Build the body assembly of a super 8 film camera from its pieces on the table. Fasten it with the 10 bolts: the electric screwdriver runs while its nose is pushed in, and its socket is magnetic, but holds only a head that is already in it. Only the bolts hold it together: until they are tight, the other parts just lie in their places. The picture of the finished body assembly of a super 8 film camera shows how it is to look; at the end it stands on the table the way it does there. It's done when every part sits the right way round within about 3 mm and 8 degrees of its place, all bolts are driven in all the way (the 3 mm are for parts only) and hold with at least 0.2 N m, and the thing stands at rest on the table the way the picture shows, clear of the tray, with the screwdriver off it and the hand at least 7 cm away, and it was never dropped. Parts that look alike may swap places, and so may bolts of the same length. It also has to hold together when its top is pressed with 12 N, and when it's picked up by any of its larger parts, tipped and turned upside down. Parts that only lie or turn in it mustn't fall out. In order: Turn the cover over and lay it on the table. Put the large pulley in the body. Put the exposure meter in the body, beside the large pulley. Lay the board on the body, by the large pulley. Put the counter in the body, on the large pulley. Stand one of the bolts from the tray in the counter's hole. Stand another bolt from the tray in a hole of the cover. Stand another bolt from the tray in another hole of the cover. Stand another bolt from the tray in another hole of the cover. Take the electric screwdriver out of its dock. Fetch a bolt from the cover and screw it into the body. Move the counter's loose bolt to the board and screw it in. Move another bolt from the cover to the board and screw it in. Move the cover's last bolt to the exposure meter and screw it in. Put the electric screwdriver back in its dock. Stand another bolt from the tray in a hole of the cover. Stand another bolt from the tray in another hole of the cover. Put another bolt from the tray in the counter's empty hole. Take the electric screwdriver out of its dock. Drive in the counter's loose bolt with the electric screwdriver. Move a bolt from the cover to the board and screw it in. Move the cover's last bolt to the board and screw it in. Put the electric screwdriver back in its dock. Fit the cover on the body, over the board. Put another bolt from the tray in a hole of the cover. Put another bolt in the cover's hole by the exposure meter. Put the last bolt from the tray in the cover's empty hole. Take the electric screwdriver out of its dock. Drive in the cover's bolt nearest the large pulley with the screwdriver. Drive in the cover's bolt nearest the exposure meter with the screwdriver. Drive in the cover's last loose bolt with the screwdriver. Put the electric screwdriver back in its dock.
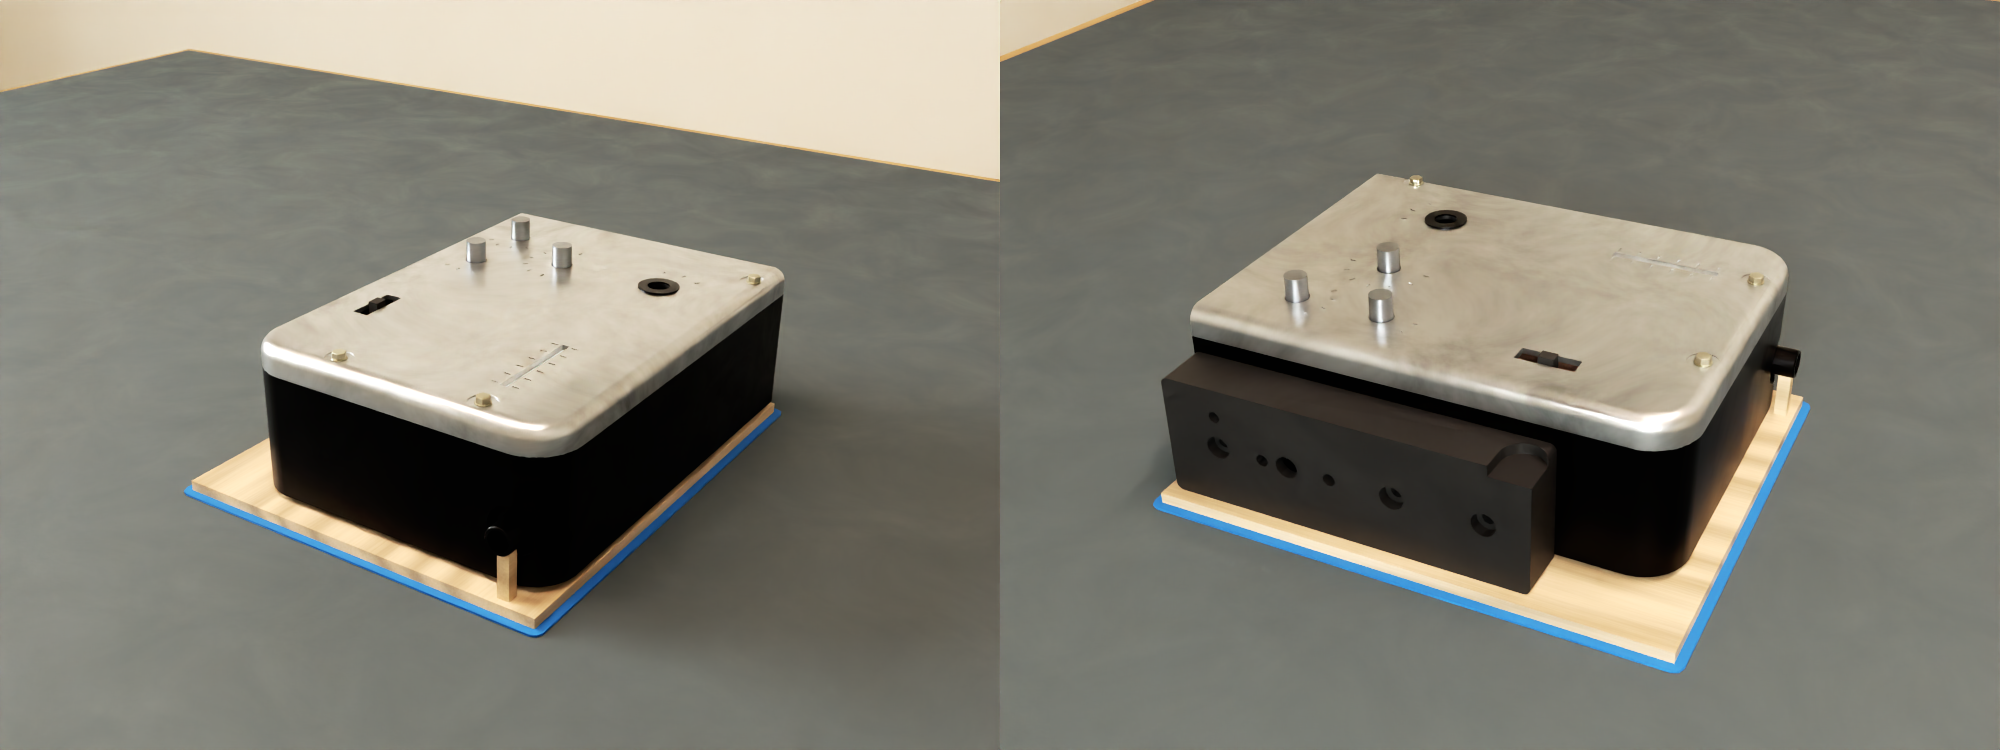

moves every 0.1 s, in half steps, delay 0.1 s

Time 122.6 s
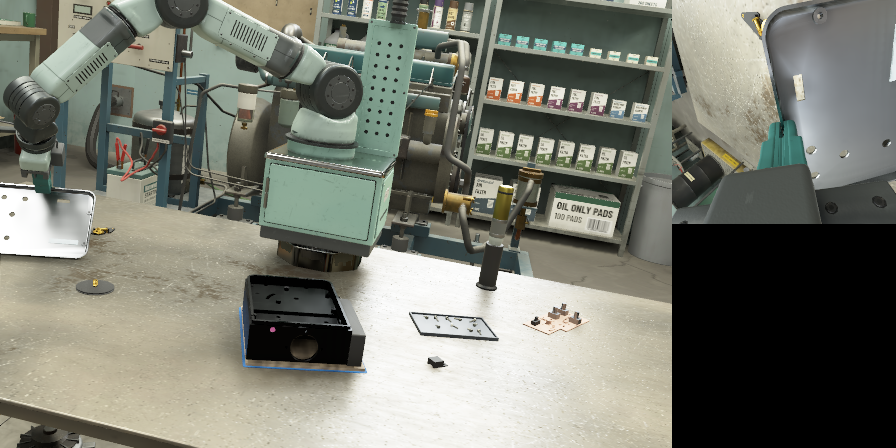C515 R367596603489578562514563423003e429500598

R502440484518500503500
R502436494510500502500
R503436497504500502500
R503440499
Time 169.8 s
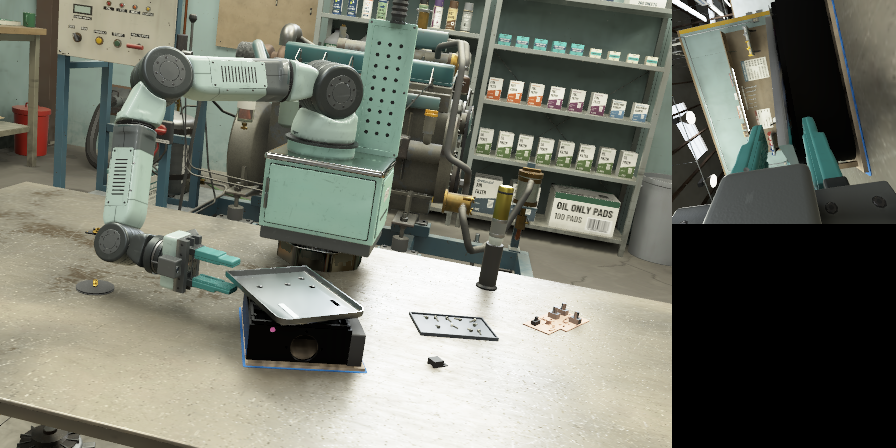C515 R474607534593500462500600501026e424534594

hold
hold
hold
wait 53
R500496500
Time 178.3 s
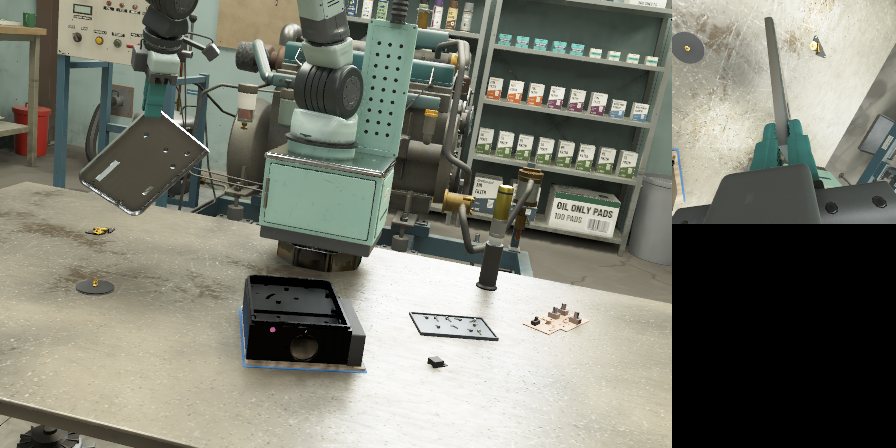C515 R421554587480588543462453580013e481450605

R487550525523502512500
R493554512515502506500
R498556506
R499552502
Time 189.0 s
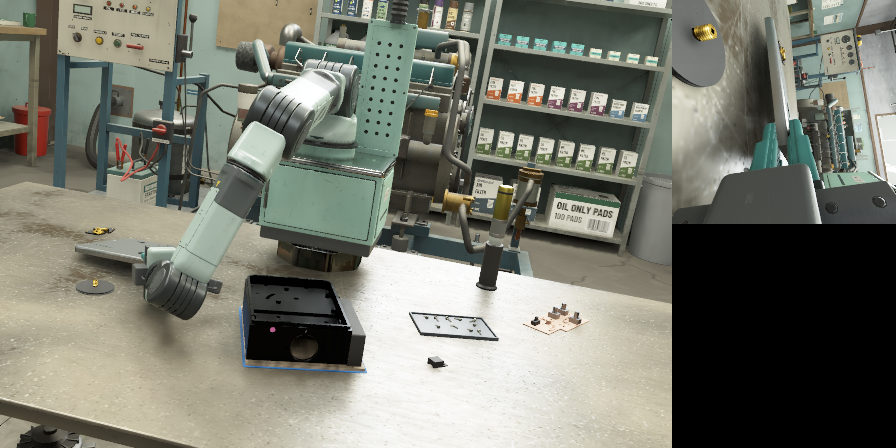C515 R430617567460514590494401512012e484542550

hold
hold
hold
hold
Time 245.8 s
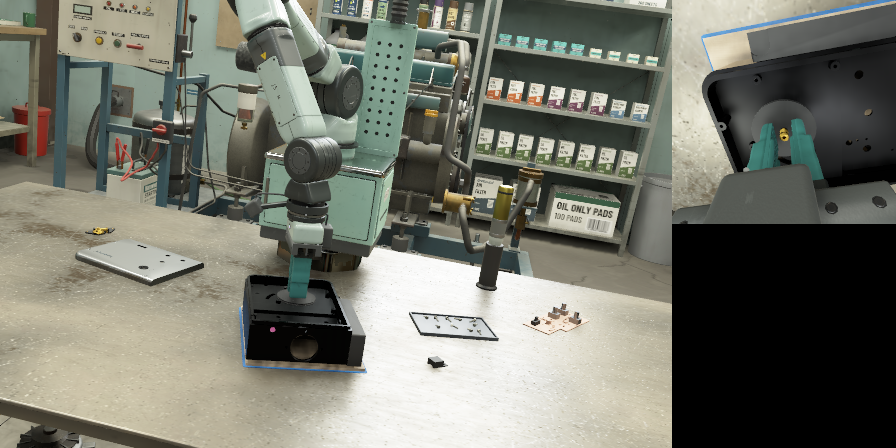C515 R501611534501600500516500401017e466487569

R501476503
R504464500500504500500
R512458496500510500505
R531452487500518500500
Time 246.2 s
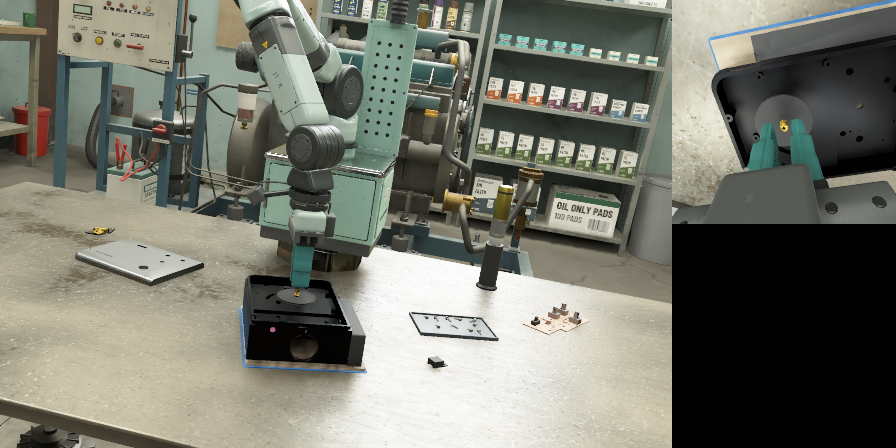C515 R503603533501600500511500401017e467482572

R549456481502528501500
R569462475500540500500
R583470472500550500503
R594480468500556500500
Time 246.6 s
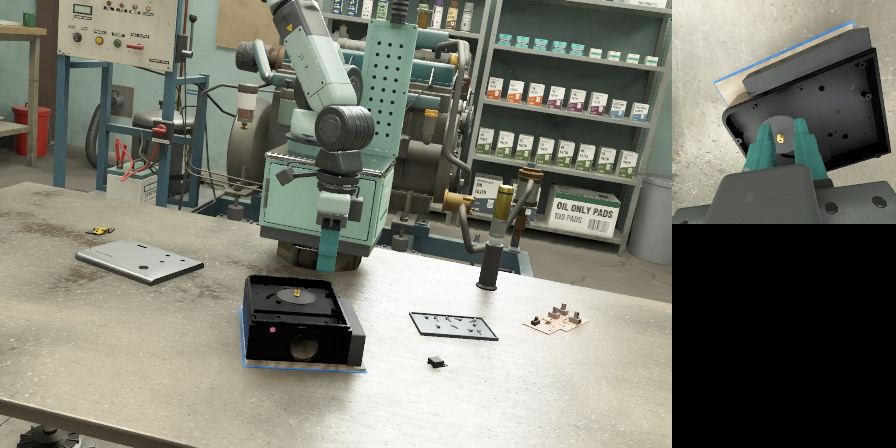C515 R519595528500600500479500402025e477478570

R597488465500558500500e573510470
R598498463500556500500
R594510466500556500503
R593528469500554500500
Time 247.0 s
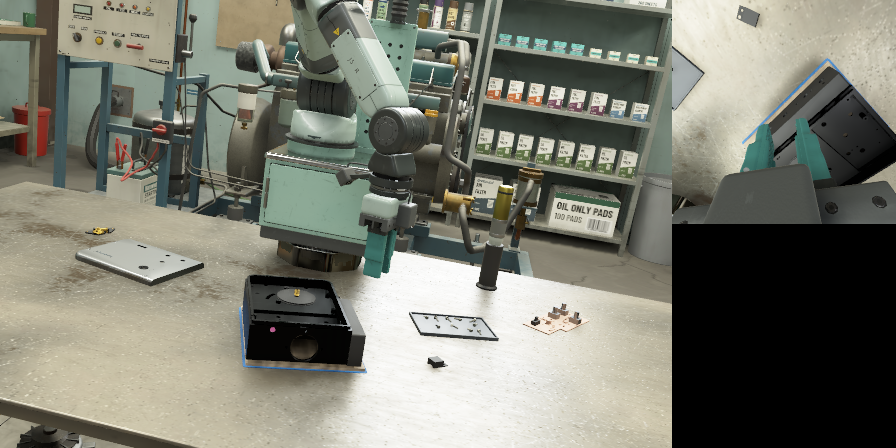C515 R540596520500600500440500420028e494481564

R582544476500548500500
R572560478500542500500
R563572479500536500500
R553574483498530499500
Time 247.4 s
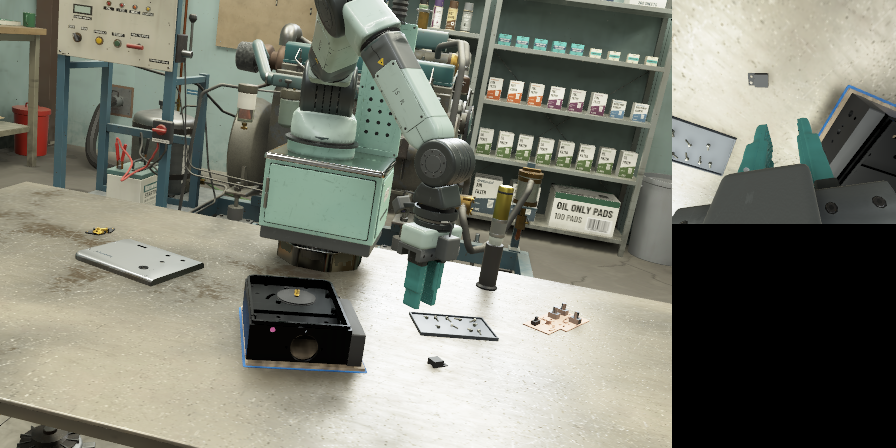C515 R555609516499600501419500441028e511493557

R542564487498522499500
R530548491498516499500
R518532494500510500500
R508514497500506500500
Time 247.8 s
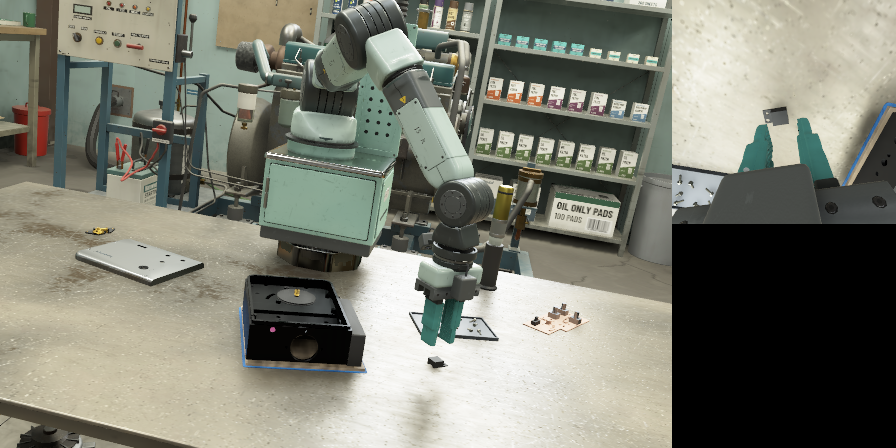C515 R560618514499600501413500450028e518502554

R503506499
hold
hold
hold
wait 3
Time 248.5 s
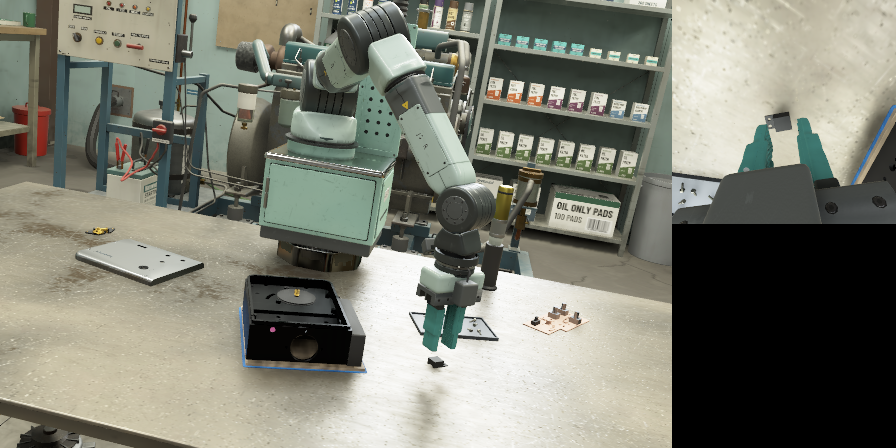C515 R561619514500600501413500451028e519503554

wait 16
R501504498
R503512499
R503520499e497520492
R503526497
R503528499
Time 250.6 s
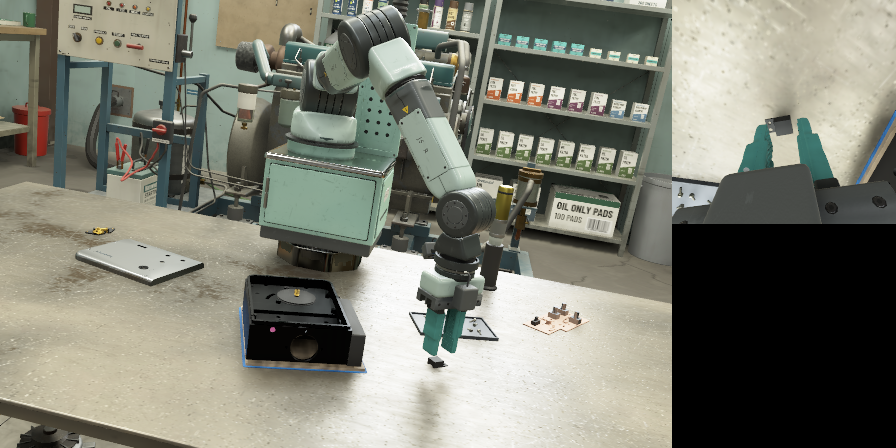C515 R561623514500600501413500451028e519507552

R502524501
R500516500
R500508500
hold
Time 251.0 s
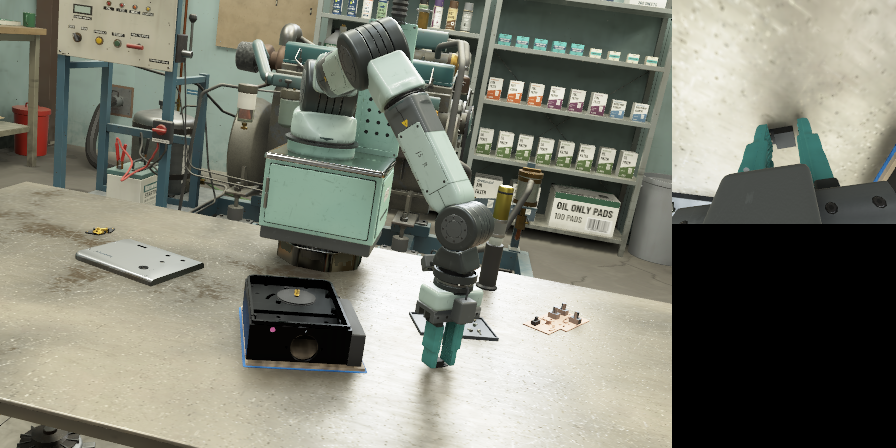C515 R561626514500600501413500451028e520509552

hold
R500500500
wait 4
R500500500501500498495
hold
hold
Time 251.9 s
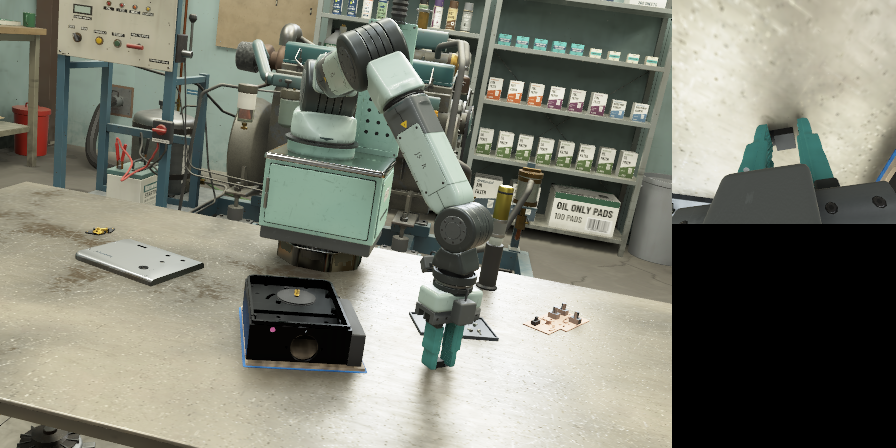C515 R562626513500600501413501451024e519509552

R500500500500500500495
hold
R500500500499500502495
hold
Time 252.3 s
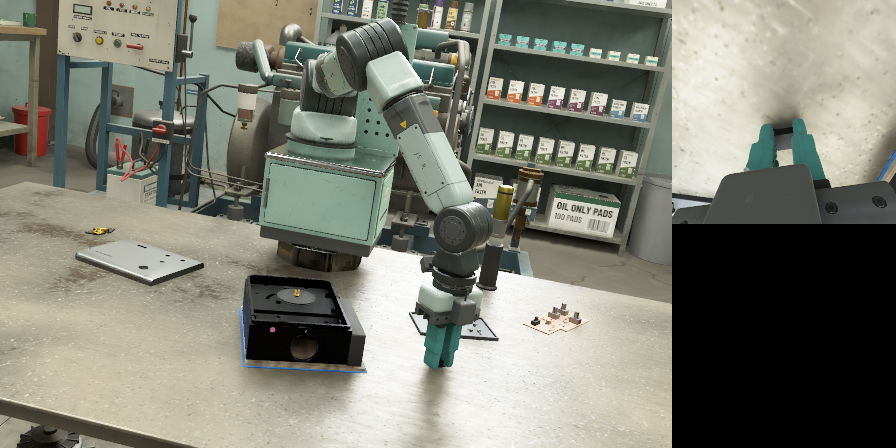C515 R562626514500600501413500451019e519509552

hold
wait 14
R500498500
R500496500
R500486500
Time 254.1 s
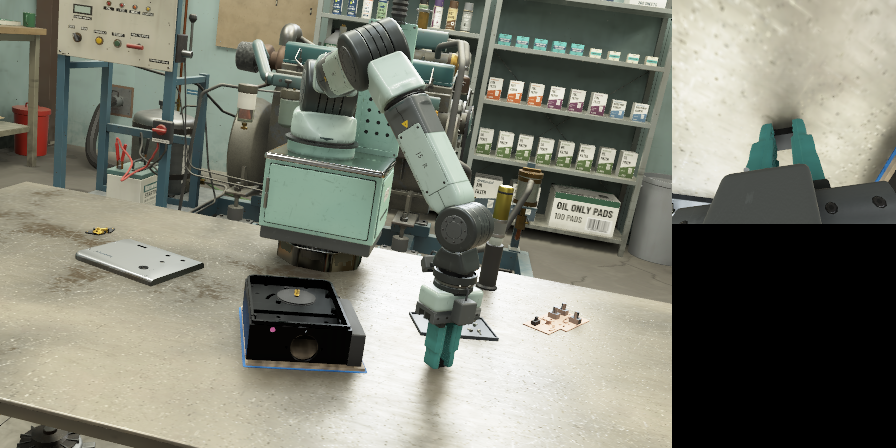C515 R562626514500600501413500451019e520509552

R499470502
R499454502
R497440501500498500500
R486430503500492500500
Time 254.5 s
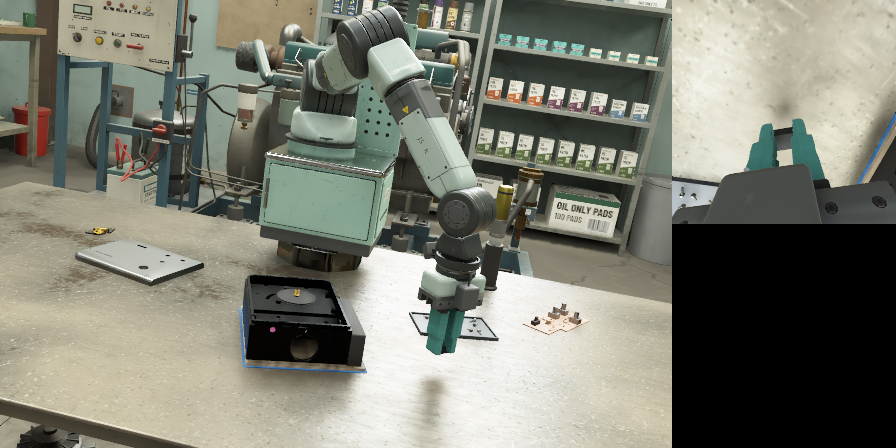C515 R561615514500600500414500450019e518502554

R469428507500486500500
R454432511501480498500
R436438514502474501500
R423448518502468501500
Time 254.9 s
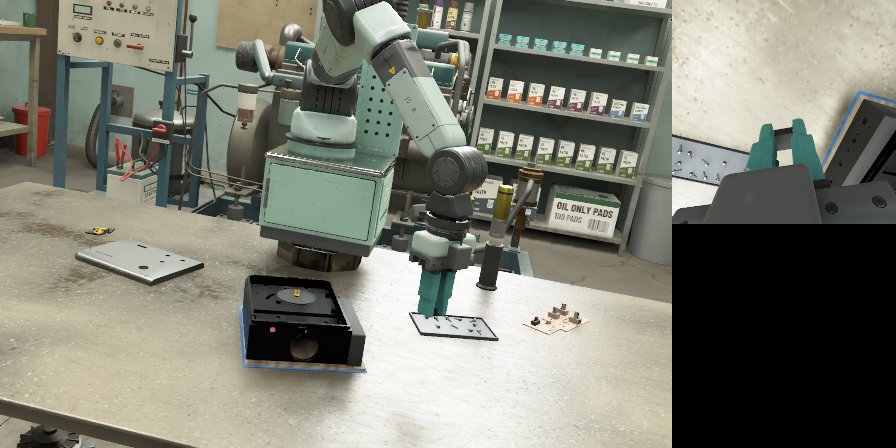C515 R552602516500600500421500438019e508489558

R413456522500464500500
R406466523500460500500e416462530
R407476526502460501500
R403486529502458501500
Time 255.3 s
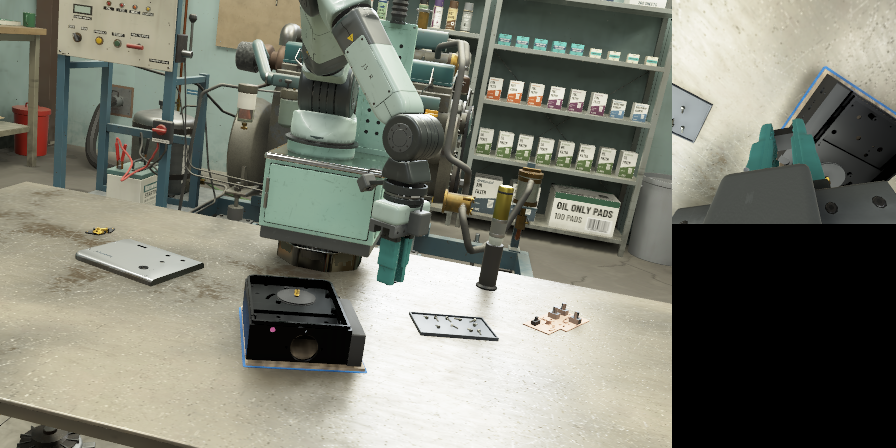C515 R532594521500600500442500419019e491480565

R404494532500456500500
R404500532500456500500
R406506532500458500500
R405514536500458500500e428498533
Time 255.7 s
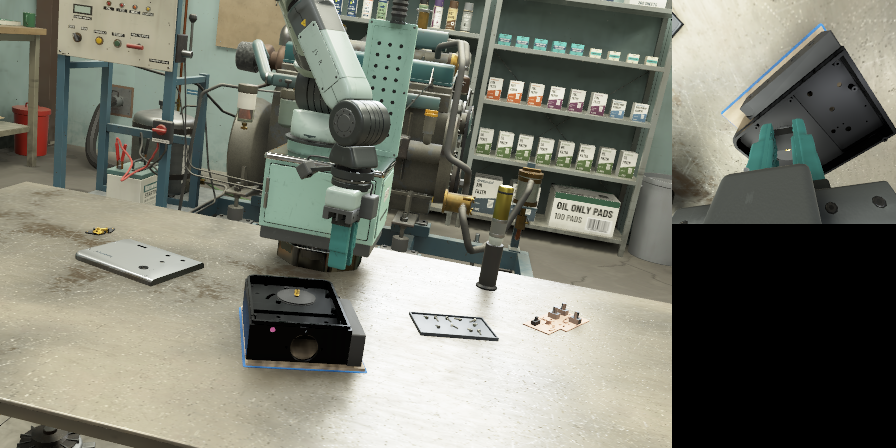C515 R509595529500600500475500403019e476477572

R407520537502458501500
R414528534502460501500
R419534533499462502500
R432538528499468502500
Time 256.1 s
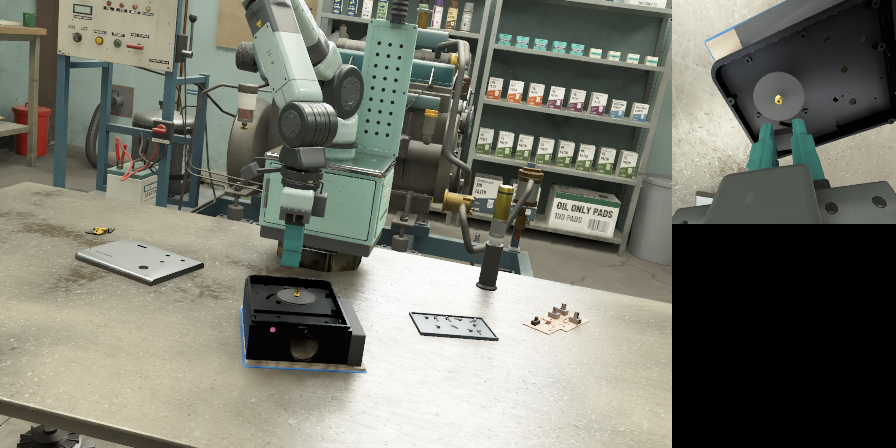C515 R492600535500600500501500400019e462479578

R448538520500476500500
R467532512500484500500
R485522505e486516498
R495512502
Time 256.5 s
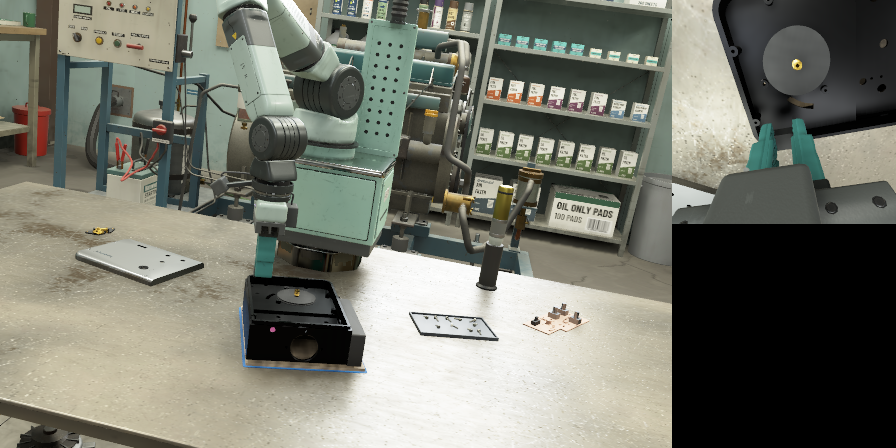C515 R485607538500600500514500401019e457483578

R497504501500500500500
R500500500
hold
hold
hold
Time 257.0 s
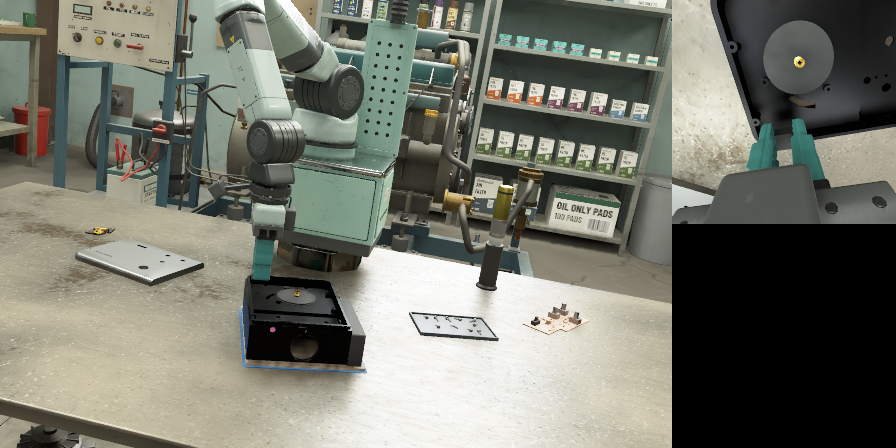C515 R484607538500600500514500401019e456483578

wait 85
R500502500502500501500
R502506501
R502508501503498499500
R500508500
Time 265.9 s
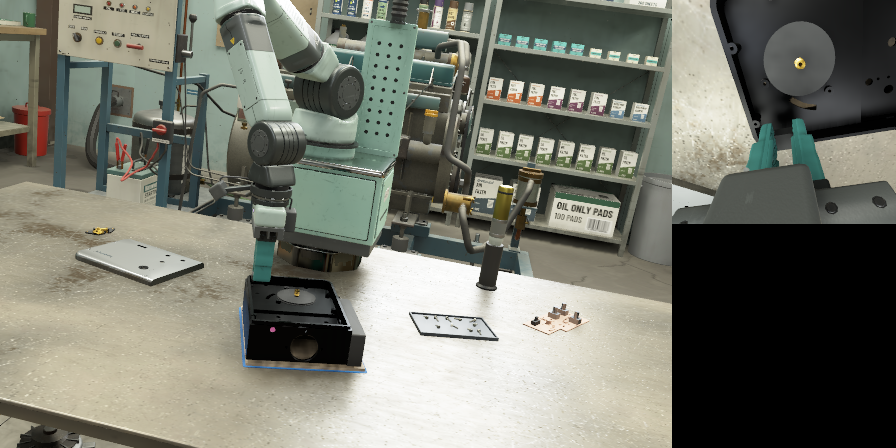C515 R485609538500600502515502401019e456484577

R501510498
R501510498
R500510500
R499512502
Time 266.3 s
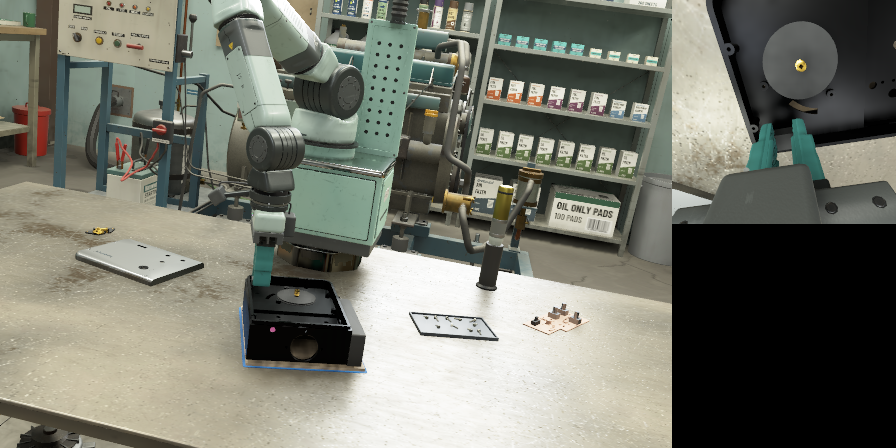C515 R485610538500600502515502401019e456486576

R500512500
R500510500
R500508500
R500508500
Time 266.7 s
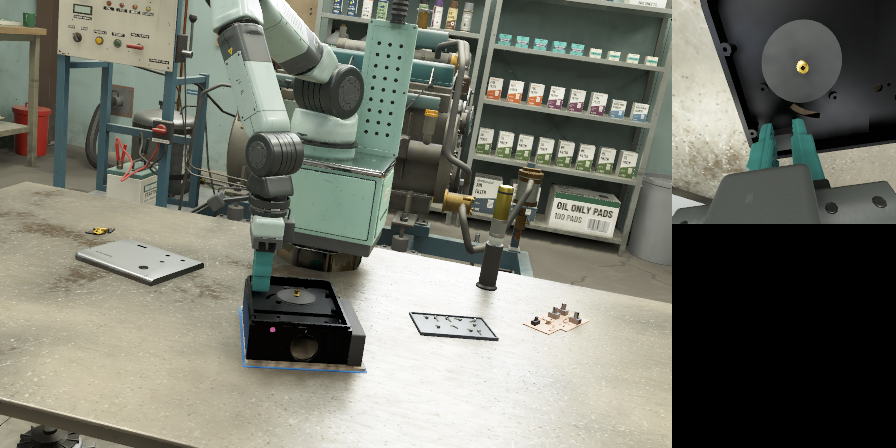C515 R485613538500600502515502401019e456487575

R500498500
hold
hold
hold
hold
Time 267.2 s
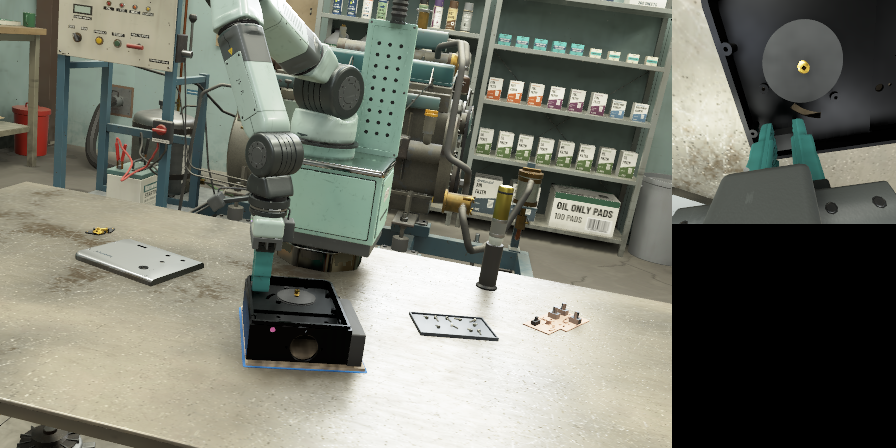C515 R485612538500600502515502401019e456487575

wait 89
R500500500500502500500
hold
hold
hold
hold
hold
hold
hold
hold
R497502501
R497504501
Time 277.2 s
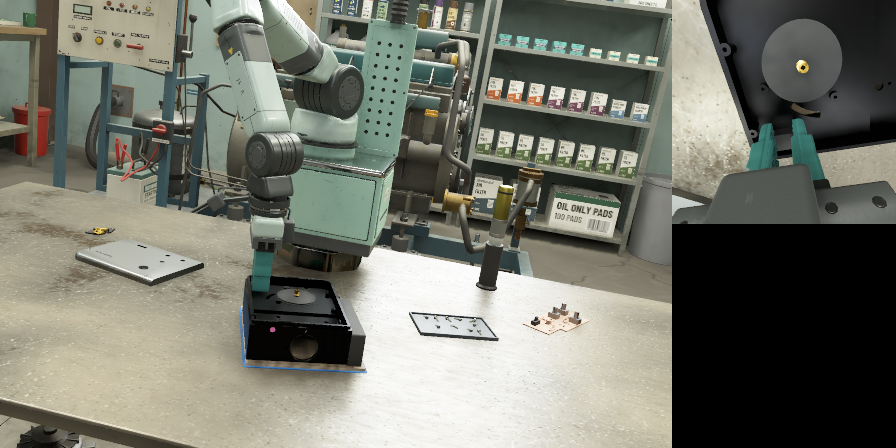C515 R484613538500600502514502401019e456487575

R500504500
R500500500
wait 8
R500500500500500500514
R500500500500500500504
hold
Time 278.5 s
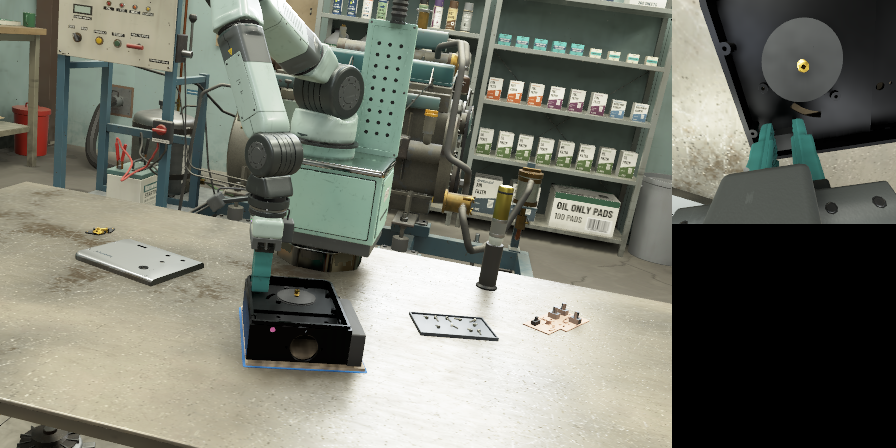C515 R484613538500600501514501401027e456487575

hold
hold
hold
hold
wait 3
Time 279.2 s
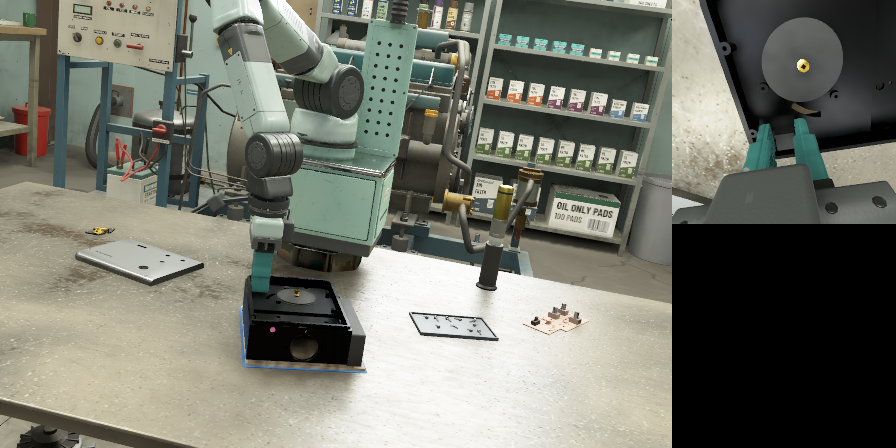C515 R484613538500600502514502401023e456487575

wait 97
R500498500
R500496500
R500488500
R500478500
R503470499
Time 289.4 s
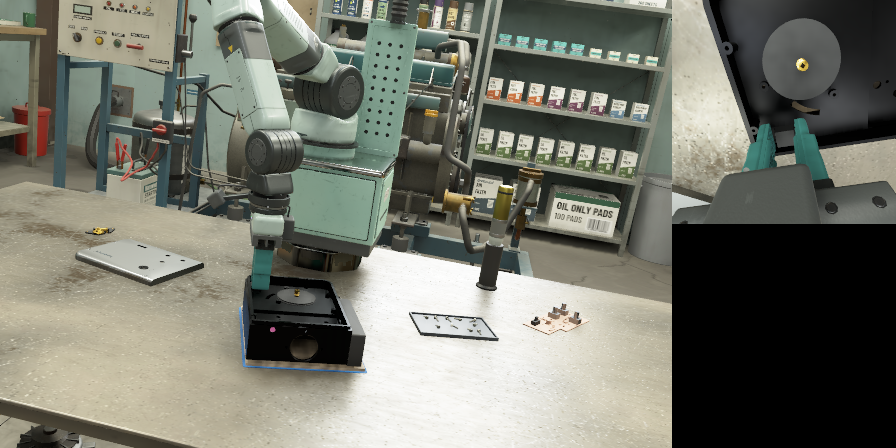C515 R484609538500600502514502401023e456485577

R511464494500502500500
R527460487500504500500
R549464481500508500500
R568470476500512500500
